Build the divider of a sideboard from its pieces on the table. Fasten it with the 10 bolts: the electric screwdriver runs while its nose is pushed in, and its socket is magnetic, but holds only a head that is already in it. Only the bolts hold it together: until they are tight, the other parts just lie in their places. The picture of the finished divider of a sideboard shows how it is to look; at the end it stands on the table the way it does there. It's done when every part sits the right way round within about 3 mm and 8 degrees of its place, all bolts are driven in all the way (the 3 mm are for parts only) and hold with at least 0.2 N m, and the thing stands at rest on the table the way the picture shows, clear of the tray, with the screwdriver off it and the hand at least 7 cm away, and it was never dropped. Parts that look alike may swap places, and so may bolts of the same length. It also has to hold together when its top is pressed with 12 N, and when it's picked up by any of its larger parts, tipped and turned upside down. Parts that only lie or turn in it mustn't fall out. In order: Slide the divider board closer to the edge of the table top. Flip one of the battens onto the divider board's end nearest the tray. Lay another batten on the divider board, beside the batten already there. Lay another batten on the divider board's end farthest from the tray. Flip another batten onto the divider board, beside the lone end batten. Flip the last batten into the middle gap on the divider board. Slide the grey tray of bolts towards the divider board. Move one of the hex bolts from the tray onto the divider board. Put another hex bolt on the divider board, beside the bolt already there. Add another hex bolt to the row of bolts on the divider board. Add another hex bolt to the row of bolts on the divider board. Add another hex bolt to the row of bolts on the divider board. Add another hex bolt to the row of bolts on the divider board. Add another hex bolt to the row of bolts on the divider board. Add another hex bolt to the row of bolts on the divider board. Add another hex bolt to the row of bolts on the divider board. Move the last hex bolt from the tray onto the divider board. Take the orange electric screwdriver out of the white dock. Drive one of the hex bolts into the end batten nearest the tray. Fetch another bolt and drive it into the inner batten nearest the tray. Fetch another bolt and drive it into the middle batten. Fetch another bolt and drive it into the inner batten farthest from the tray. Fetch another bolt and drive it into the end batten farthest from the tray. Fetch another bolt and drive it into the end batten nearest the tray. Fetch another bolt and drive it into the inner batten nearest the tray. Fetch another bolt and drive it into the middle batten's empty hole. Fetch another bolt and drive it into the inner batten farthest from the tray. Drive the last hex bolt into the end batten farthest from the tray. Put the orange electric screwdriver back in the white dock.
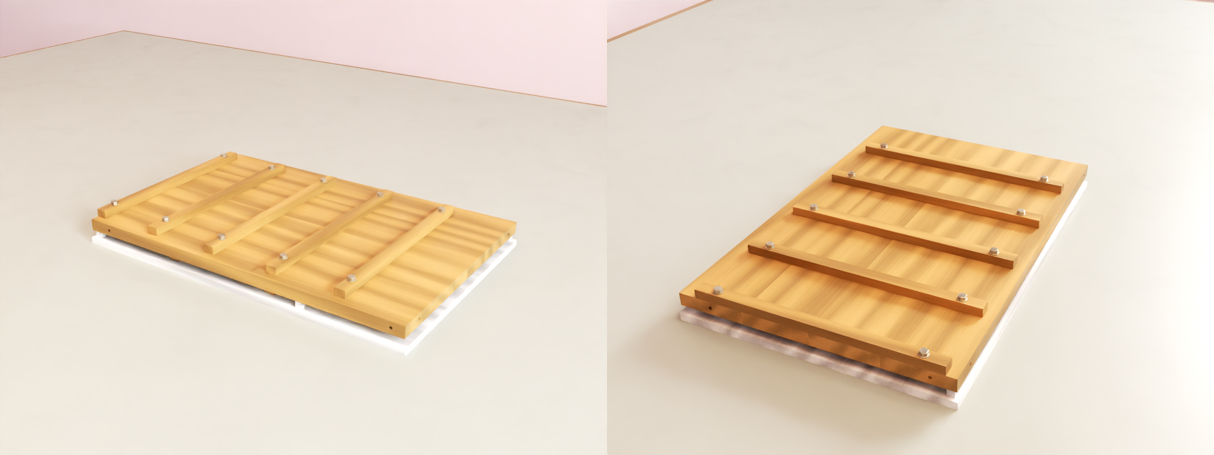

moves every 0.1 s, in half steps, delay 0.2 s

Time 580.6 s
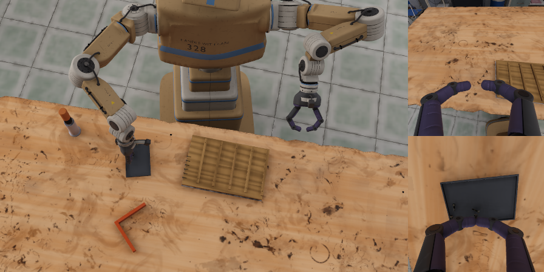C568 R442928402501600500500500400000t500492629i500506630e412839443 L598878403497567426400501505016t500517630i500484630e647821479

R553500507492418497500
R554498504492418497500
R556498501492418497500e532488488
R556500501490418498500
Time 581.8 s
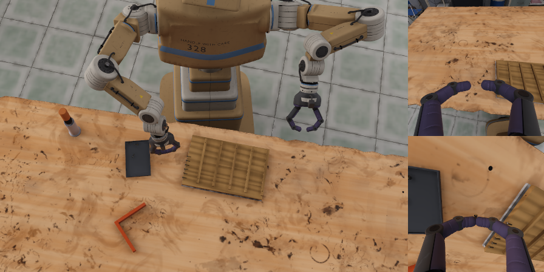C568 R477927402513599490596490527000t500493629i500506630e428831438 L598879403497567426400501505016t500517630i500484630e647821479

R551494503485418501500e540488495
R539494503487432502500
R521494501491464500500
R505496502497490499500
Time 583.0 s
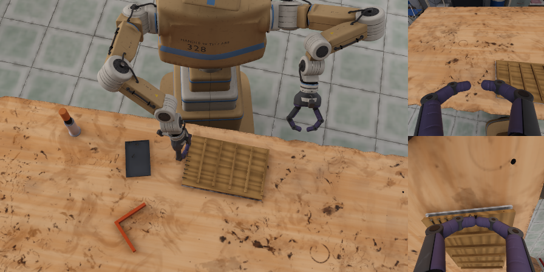C568 R495926403522597489532504595000t500493629i500506630e439829436 L598878403497567426400501505016t500517630i500484630e647821479

R505506502
R501502502
hold
hold
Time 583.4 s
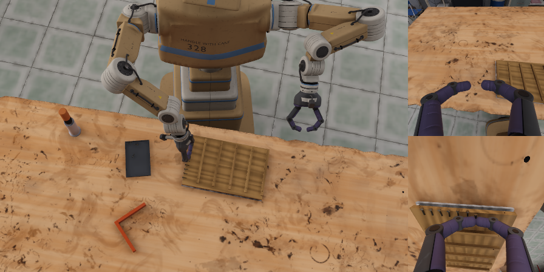C568 R498928403523597489520506598000t500493629i500506630e441831435 L598878403497567426400501505016t500517630i500484630e647821479

Rt500501500
hold
hold
Ri500497498
hold
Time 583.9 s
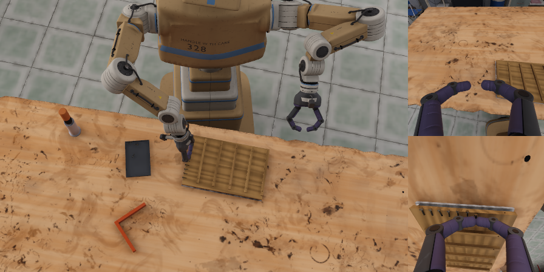C568 R499928403523597489520506598000t500493629i500506630e441831435 L598878403497567426400501505016t500517630i500484630e647821479

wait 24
R496498502
R496500504
R494502505
R494502505
R496500504
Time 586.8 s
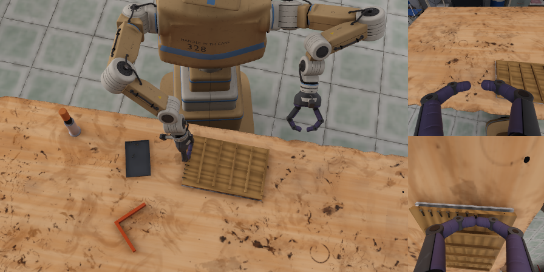C568 R498929403523597489520506598000t500493629i500506630e441831435 L598878403497567426400501505016t500517630i500484630e647821479

R497498504
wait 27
R496500500
R496502500
R496502502
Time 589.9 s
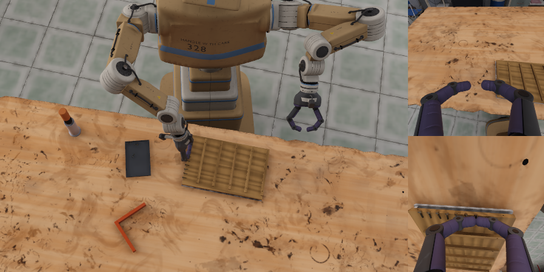C568 R498929403523597489520506598000t500493629i500506630e440831435 L598878403497567426400501505016t500517630i500484630e647821479

R499502503
R501502502
hold
R501498502
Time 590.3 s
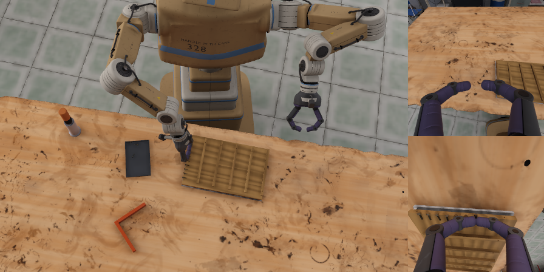C568 R497930403523597489520506598000t500493629i500506630e440832435 L598878403497567426400501505016t500517630i500484630e647821479

R501498502
hold
R500498500
hold
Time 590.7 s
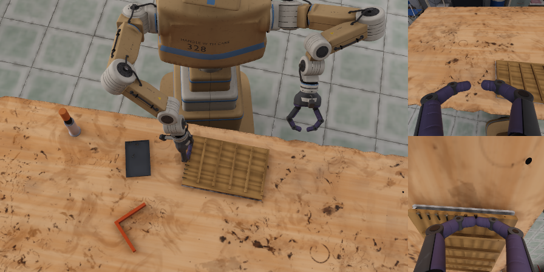C568 R498930403523597489520506598000t500493629i500506630e441832435 L598878403497567426400501505016t500517630i500484630e647821479

hold
hold
hold
hold
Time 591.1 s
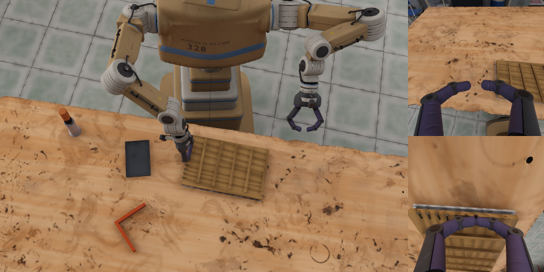C568 R498930403523597489520506598000t500493629i500506630e441832434 L598878403497567426400501505016t500517630i500484630e647821479

Rt500500501i500498499
Rt500500501i500499499
Rt500499500i500501500
Rt500497500i500503500
hold
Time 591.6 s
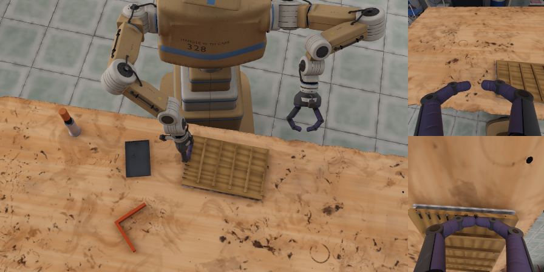C568 R498930403523597489520506598000t500492630i500506630e441832434 L598878403497567426400501505016t500517630i500484630e647821479

R499498503t500498500
Rt500499500i500502500
Rt500499500
R499496503t500499500i500502501
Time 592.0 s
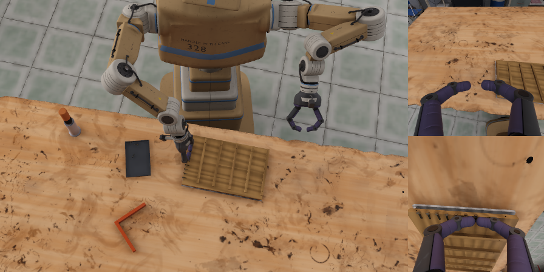C568 R498930403523597489520506598002t500490630i500508630e441832434 L598878403497567426400501505016t500517630i500484630e647821479

R499494503
R498492501t500499500i500502500
R497486499t500499500i500502500
R497478499t500498500
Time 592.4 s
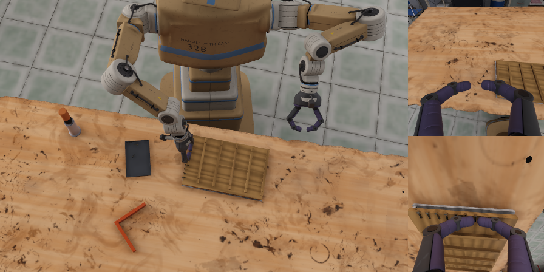C568 R498930403523597489520506598005t500489630i500510630e441832435 L598878403497567426400501505016t500517630i500484630e647821479

R498472501
R498466501
R498474501
hold
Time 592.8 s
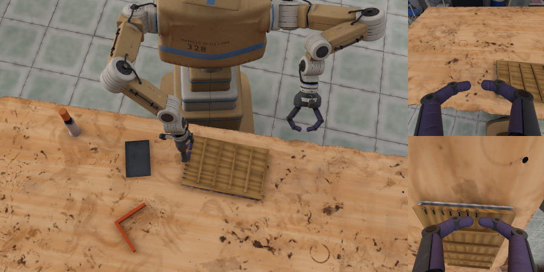C568 R498926403523597489520506598008t500487630i500512630e441830435 L598878403497567426400501505016t500517630i500484630e647821479

hold
R499498503
hold
hold
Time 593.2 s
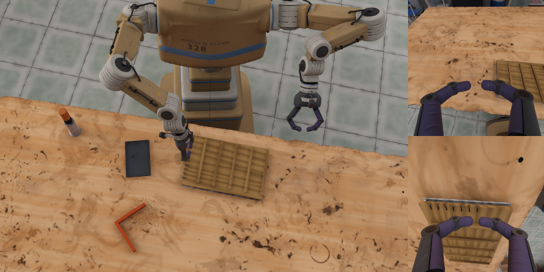C568 R498923402523597489520506598008t500487630i500512630e440828436 L598878403497567426400501505016t500517630i500484630e647821479

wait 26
R496498502500498500500
R487498502501492502500
R474498502499484503500
R453500504496468506500e475502504
R433504505497452508500e462508506
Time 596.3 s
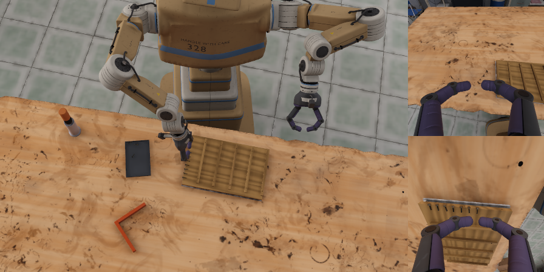C568 R497923402523597490516506599008t500487630i500512630e440828436 L598878403497567426400501505016t500517630i500484630e647821479

R416504502497438513500e456512506
R402502500496428513500e454512507
R400502501496428513500e457512508
R398502502496426515500e460514509
